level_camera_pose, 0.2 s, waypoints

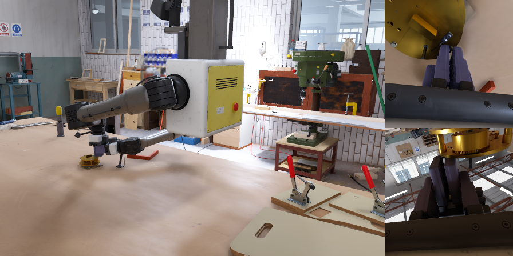R -453 473 1610, -97 15 17, -18 0 -98, 31. L -461 500 1611, -1 100 0, 17 0 99, 4. Base. Camera 557, 0 22 98, 100 -1 0
R387618652403515517482500402031 L385625653499600500517500599004 B500500500

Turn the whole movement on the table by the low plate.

R387618652406514530470500405000 L385629652500600500531500595000
